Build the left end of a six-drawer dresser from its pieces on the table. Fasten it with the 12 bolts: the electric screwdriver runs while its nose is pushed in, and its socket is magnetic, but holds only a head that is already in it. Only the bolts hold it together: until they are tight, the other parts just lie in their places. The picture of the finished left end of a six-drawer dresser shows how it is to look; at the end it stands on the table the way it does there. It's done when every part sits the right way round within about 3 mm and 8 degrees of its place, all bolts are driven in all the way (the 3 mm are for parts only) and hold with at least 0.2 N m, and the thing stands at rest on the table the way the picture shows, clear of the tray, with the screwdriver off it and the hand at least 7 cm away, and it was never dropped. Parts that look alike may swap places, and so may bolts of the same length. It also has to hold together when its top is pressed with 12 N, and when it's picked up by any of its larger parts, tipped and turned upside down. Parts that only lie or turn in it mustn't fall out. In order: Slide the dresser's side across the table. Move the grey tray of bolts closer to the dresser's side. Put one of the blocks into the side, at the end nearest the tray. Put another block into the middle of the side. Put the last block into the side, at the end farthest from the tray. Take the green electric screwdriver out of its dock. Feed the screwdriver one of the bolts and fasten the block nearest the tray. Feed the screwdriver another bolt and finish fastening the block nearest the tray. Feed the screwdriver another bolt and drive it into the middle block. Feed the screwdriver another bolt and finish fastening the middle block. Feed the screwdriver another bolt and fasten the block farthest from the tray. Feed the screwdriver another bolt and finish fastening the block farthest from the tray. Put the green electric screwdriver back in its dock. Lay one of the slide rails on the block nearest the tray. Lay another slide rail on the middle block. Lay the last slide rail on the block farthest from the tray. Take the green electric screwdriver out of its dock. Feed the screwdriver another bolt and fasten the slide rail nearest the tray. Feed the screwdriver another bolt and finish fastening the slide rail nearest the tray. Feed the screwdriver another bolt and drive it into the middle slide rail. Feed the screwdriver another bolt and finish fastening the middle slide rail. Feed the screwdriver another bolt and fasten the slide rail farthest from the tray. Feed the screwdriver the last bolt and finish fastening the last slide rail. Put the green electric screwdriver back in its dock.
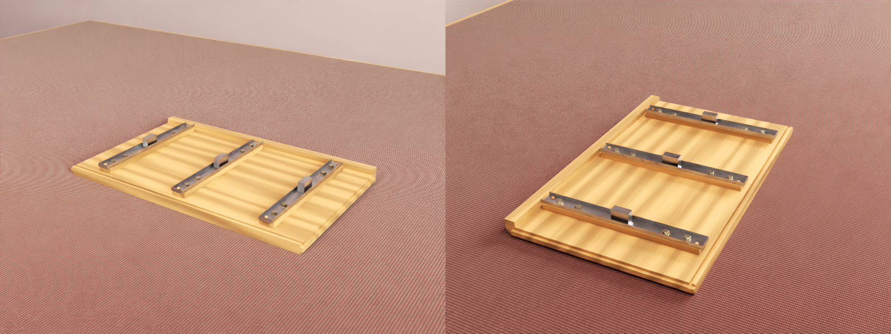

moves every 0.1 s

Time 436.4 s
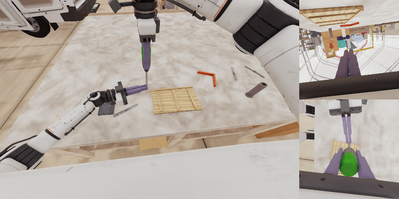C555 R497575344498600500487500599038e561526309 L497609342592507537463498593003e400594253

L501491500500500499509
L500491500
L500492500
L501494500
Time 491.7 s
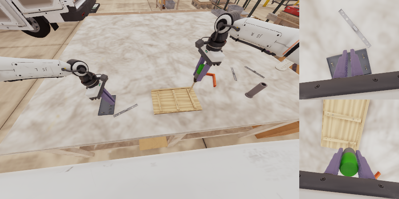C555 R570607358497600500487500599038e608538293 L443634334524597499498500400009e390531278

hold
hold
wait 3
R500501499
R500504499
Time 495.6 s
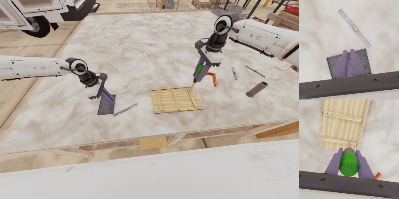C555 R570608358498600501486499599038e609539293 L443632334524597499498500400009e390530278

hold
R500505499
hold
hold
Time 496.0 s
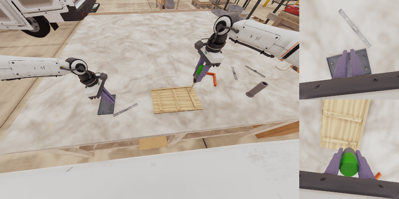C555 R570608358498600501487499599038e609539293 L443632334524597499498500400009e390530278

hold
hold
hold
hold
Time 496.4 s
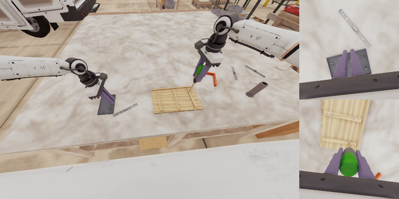C555 R570608358498600501487499599038e609539292 L443632334524597499498500400009e390530278

hold
R500505500
hold
hold
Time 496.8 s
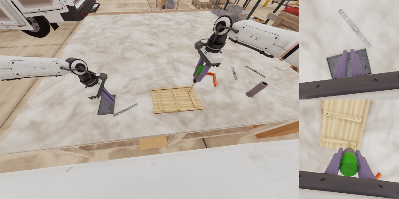C555 R570608358498600501487499599038e609539293 L443632334524597499498500400009e390530278

hold
hold
hold
hold
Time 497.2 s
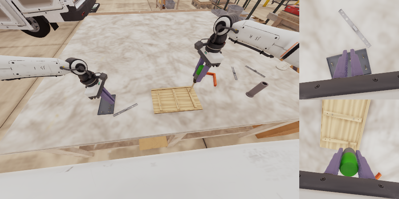C555 R570608358498600501486499599038e609539293 L443632334524597499498500400009e390530278

hold
hold
R501505499 L499502500
L497505500
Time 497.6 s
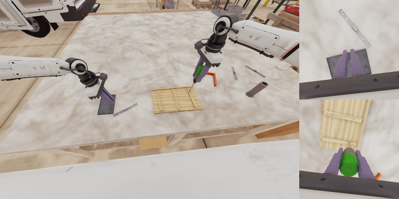C555 R570608358498600501485499599038e609539293 L443632334524597499498500400009e390530278

L494510501499499500500
L492513501
R500505500 L493514500500499500500
L495512500
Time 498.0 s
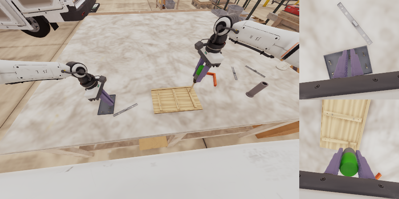C555 R570608358497600501486499599038e609539293 L440637334524597499499499400009e390533278

L498510501
L500508501
L500505501
L500503500
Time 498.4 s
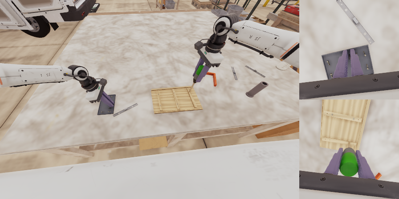C555 R570608358498600501486499599038e609539293 L440641334524597499499500400009e390535279

hold
hold
L500501500500500500497
hold
L500500501
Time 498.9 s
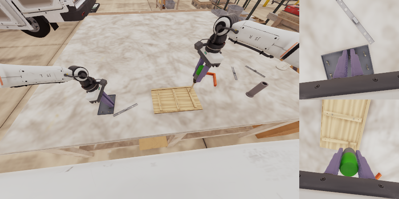C555 R570608358498600501486499599038e609539293 L440641334524597499499500400003e390536279

hold
hold
hold
hold
hold
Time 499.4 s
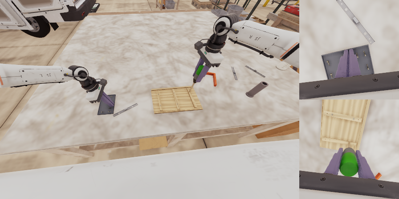C555 R570608358498600501486499599038e609539293 L440641334524597499499500400003e390536279

hold
L498501500500500503500
L497501500500500506500e505498504
Re501502499 L498501500499500510500e509499507
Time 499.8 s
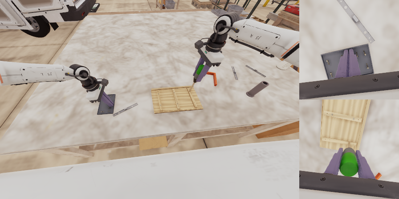C555 R570607358498600501486499599038e609538293 L439640334518598499499500400003e391533280

L498501500499500513500e513499510
L499502500500500512500e513499510
L499503499500500509500
R501506499 L500501500500500506500
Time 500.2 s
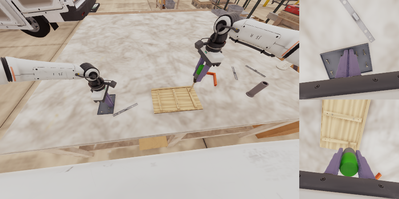C555 R570608358498600501486499599038e609539293 L438641334502600499499499400003e396534283

hold
hold
R500505500 L500501500500500500495
hold
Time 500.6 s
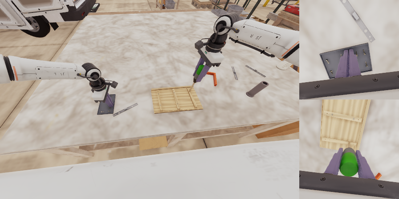C555 R570608358498600501486499599038e609539293 L438641334500600499499499400003e397533284

hold
hold
hold
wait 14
R501503499
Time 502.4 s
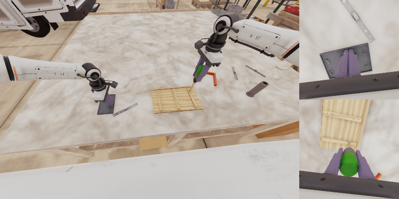C555 R570608358498600501486499599038e609539293 L438641334500600499499499400002e397533284

R500498499
R500495499
R500496499
hold
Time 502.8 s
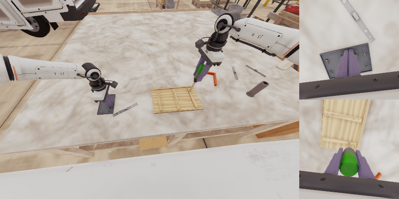C555 R570607357498600501487499599038e609538292 L438641333500600499499499400002e397533284

hold
hold
hold
hold
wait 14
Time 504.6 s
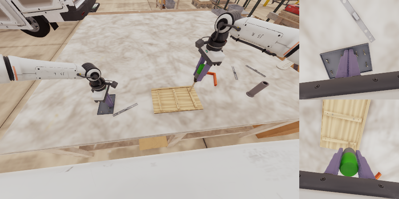C555 R570606357498600501486499599038e609538292 L438641333500600499499499400002e397533284

R500499496504500501500
R502500489511500501500
R503500483515500502500
R503500480516500502500
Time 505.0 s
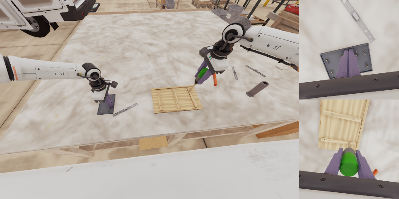C555 R571607352496598519487480597038e618539283 L438641333500600499499499400002e397533284

R502502480516500502500 L500499500
R502503481516500502500 L500496500
R502500484511500502500 L503492500500501499500
R501493490 L508488498500505498500
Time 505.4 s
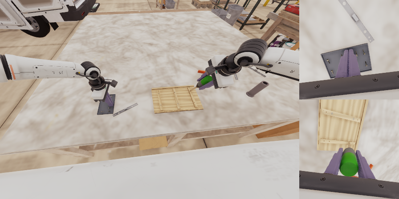C555 R572608345494592540488460591038e629540268 L439639333501600499497499400002e397532284

R497486496 L516487496499511495500
R492480498498499500500 L526487493499518491500
R483478501496500499500 L537488490500524487500
R472477508495500499500 L546490488501530483500
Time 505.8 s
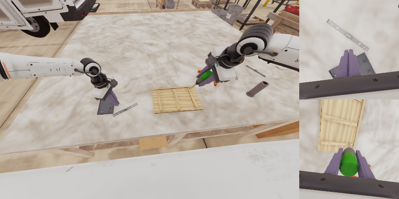C555 R566599345494593535487464593038e627538271 L453633330516599496466502406002e395532283

R463478511493500499500 L550492488503534480500
R458478511493500499500e467488541 L550492489506536478500
R456479508494500499500 L549490490509535478500
R456480505494500500500 L548488491512533477500
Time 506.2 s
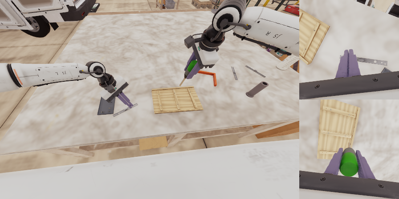C555 R548591349495597525487475596038e613535289 L476630324543590489427527438002e395541282

R455482502493500500500 L545487492516531476500
R453482501494500500500 L540486494519529476500
R452482499494500499500 L535485496521527476500
R453481496494500499500 L532484499523524477500
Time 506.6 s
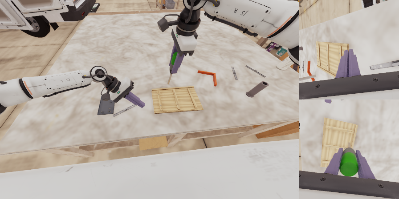C555 R527583349497599514487486598038e594530301 L494623321568572489427567486002e394553279

R453482494495500500500 L528484502527520478500
R454483492495500500500 L524483505530518478500
R456484491495499500500 L518482509534516478500
R459486492495500500500 L512483513537512480500
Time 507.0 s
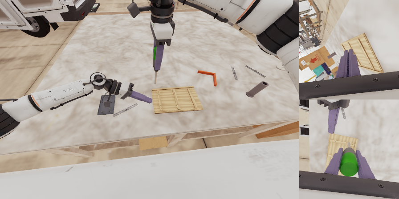C555 R507576346497600505486495599038e574525307 L503615324587550498455580539002e393567273

R466488493496500500500 L505485516540508482500
R475490494498500500500 L499488519543505484500
R486494497499500500500 L491494522544501488500
R495497499 L485501524544497492500
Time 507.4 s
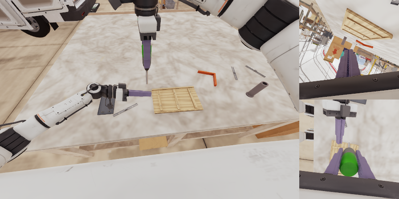C555 R497573344498600501486499599038e562523308 L501611332595525518472546584002e394582262

L482505523541494495500
L483507521535493497500
L487505517527493499500
L494502512518495501500
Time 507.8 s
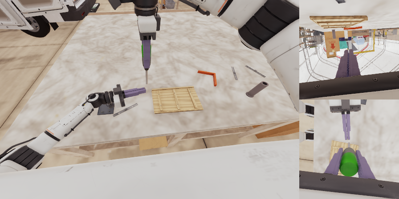C555 R497573344497600501486498599038e562523308 L494614341593508535464504593002e400595251

R500499500499500500500 L499499507509497501500
L502498504
L503498501501500500500
hold
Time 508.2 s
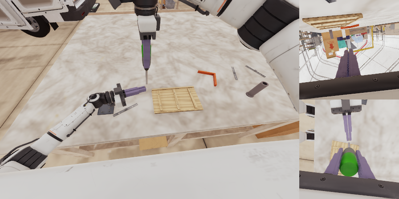C555 R497573344497600500486499599038e561523308 L495613342593507537463499593002e402597251

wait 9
R500499499
hold
hold
hold
hold
L500500500
hold
hold
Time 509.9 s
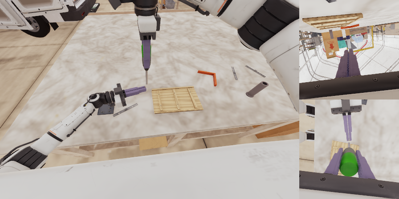C555 R497573344497600500486499599038e561523308 L495613342593507537463499593002e402597251

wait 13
L500500500500500500509
L501498500
L502496500
L503494501
L505491502
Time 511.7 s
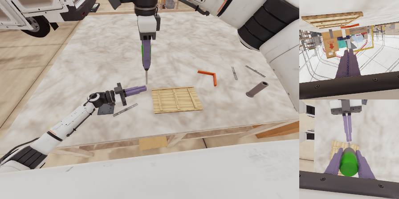C555 R497573344497600500486499599038e561523308 L496612342593507537463499593002e402596251

L504490501
L502492500
L501493499
L501494499
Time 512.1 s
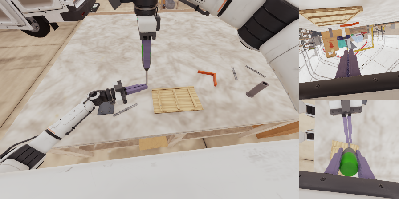C555 R497573344497600500486499599038e561523308 L497608343593507537463499593002e401595252

L501495500
L501494500
L501493500
L500492500
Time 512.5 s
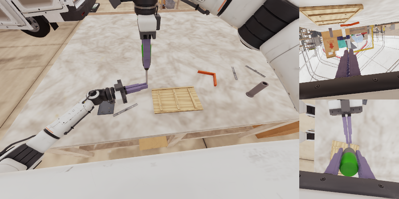C555 R497572344498600500486499599038e561523308 L497606343593508537463499593002e400594253

L500493500
L501493500501500499509
hold
hold
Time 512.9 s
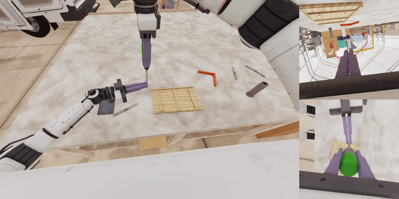C555 R497572343498600500486499599038e561522308 L497605342593508537463498593003e399593253

hold
hold
L500497500
hold
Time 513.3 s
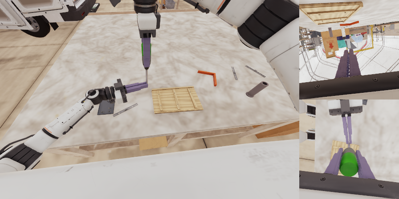C555 R497572344498600500486500599037e561522308 L497605342592508537463498593003e399593253

R500499500500500500500 L500499500500500500500
hold
hold
hold
